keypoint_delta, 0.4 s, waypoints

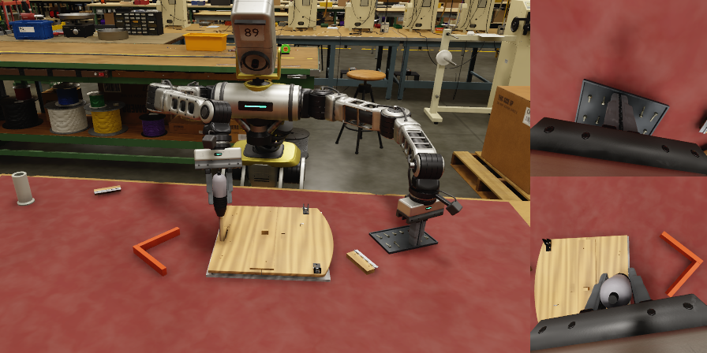R -106 485 917, 5 91 -42, -99 0 -13, 33. L 389 613 936, 0 100 0, -91 0 -41, 2. Base. Camera 628, 0 42 91, 100 0 0

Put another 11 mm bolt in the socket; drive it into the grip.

R499508499492499499511500501 L500501500496500497504500501 B499500500
